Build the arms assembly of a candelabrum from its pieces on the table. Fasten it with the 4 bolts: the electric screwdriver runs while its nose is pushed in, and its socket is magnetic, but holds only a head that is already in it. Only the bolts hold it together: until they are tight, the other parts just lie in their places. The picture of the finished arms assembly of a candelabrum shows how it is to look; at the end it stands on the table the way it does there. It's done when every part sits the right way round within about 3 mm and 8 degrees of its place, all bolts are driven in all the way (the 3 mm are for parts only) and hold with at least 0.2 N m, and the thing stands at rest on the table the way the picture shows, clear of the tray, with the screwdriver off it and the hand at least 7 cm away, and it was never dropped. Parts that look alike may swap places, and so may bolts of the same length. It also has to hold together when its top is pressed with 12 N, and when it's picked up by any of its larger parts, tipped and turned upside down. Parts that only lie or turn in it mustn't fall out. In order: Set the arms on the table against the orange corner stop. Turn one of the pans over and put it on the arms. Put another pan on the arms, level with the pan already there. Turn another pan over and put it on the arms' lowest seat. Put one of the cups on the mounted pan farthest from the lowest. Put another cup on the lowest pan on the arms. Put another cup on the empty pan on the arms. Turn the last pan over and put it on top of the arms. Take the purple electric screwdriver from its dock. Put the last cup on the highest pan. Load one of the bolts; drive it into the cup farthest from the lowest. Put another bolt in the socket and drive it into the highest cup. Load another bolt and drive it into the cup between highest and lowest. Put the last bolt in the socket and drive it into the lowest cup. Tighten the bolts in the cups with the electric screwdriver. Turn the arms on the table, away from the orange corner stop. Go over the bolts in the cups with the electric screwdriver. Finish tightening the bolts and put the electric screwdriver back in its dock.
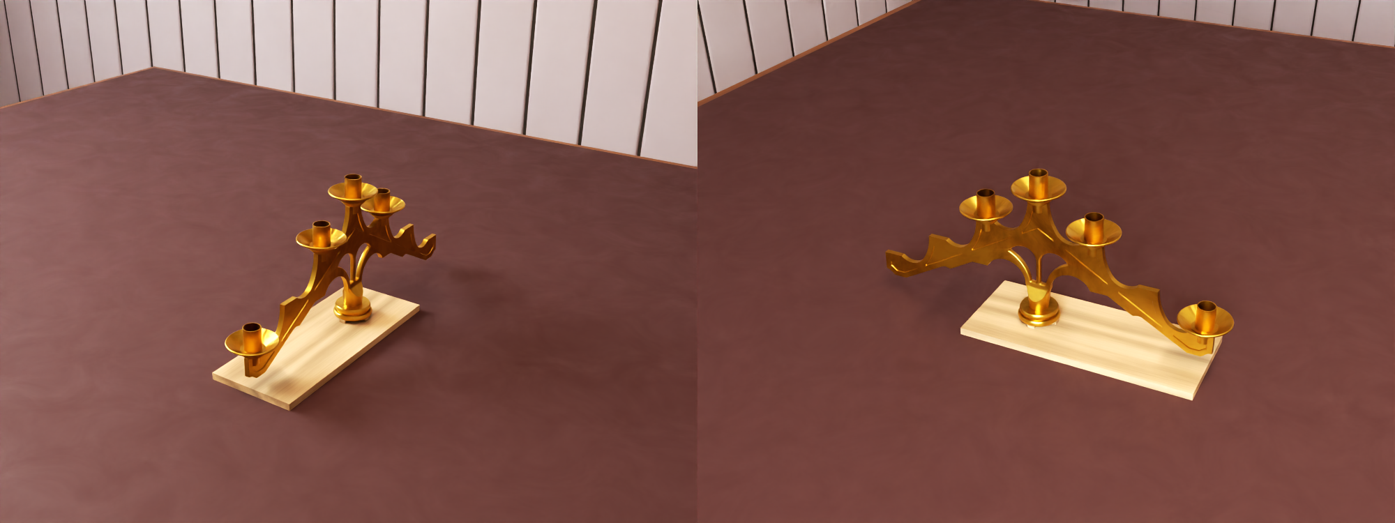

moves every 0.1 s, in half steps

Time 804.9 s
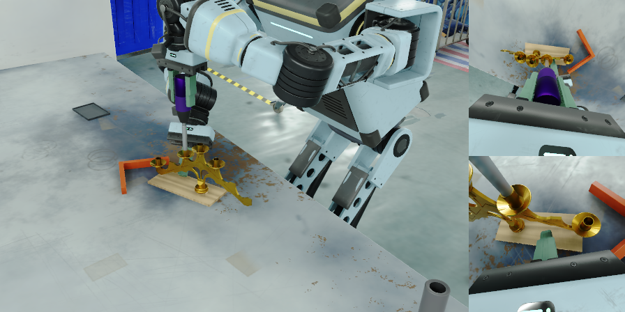C529 R467669527482571432403500526000e455636639 L470617520500600500422500563036e531585478

hold
hold
hold
hold
hold
hold
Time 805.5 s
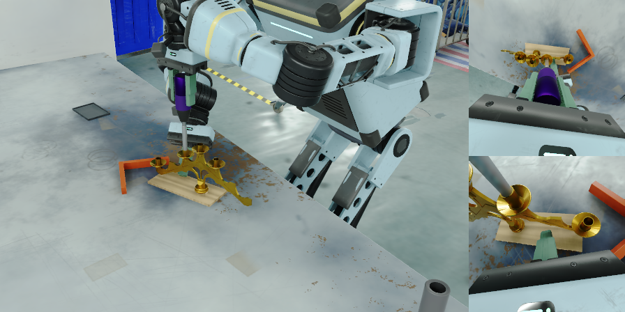C529 R467669527482571432403500526000e455636639 L470617520500600500423500563036e531585478

hold
hold
hold
hold
hold
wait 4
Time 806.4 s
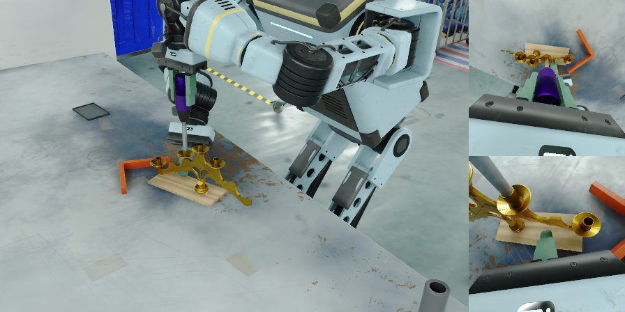C529 R467669527482571432403500526000e455636639 L470617520500600500423500564036e531585478

hold
hold
hold
hold
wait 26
R500502500
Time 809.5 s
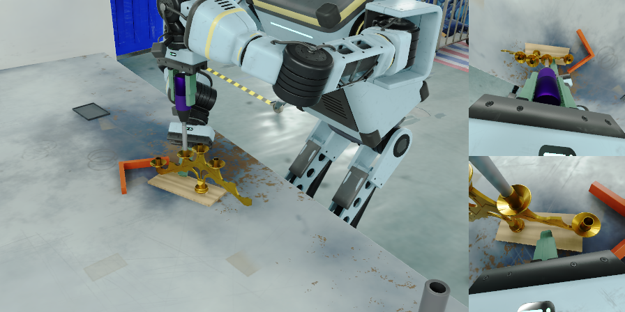C529 R467669527482571432403500526000e455636639 L470617520500600500423500564036e531585478

R500504500
R500508500
R498512501
R498512501
R498514501
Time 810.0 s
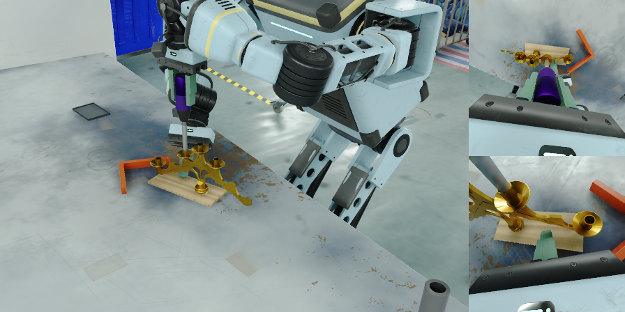C529 R468670527482570431403500526000e456637639 L470617520500600500423500564036e531585478

L497500499
L497490499e502486499
L500476500e504468499
L500458500500498500500e504452501
R501514504 L503462501500494500500e505454503
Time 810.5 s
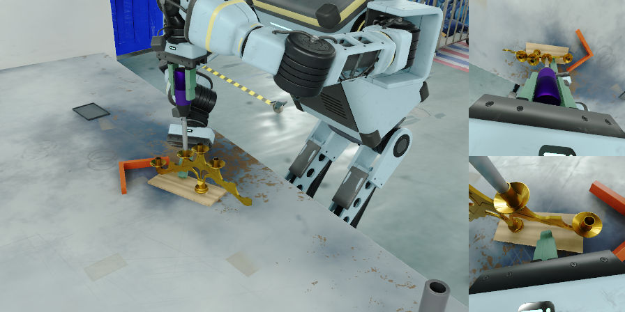C529 R467670527482570431403500526000e456637639 L470612520500600500422500563036e532579478

Re502498499 L503472503500494500500
L501484504500496500500e504478501
Re499508498
hold
hold
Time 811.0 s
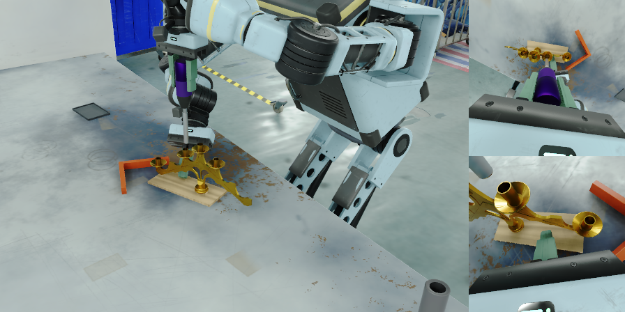C529 R468670527482570431403500526000e456637639 L471609521501600500420501561036e532575479

hold
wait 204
R499512503
R499510503
R498504501
R498498501
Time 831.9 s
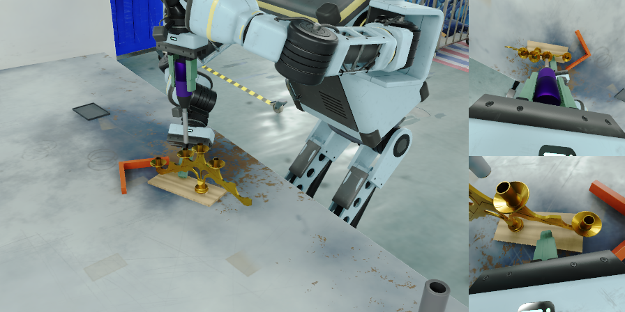C529 R467670527482570431403500526000e456636639 L470609520500600500420500561036e532575479

R500494500
R499492498
hold
hold
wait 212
L499500498
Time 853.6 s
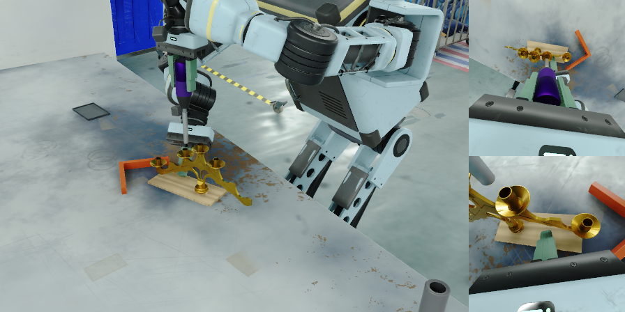C529 R467669527482571432403500526000e455636639 L470609520501600500420500561036e532575479

L497504497
L496510495
L497512497
L499508498
L499504498
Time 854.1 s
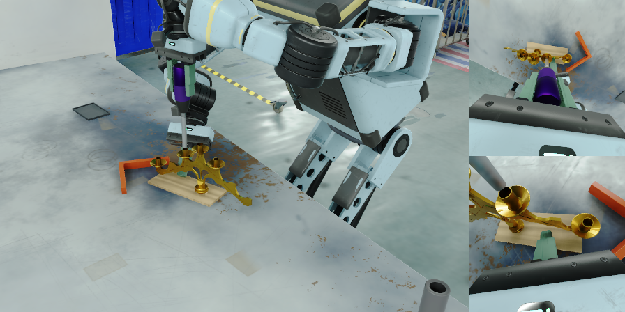C529 R467669527482571432403500526000e455636639 L470611520501600500420500560036e532576478

hold
L500500500
hold
hold
Le492526503
Re498500501
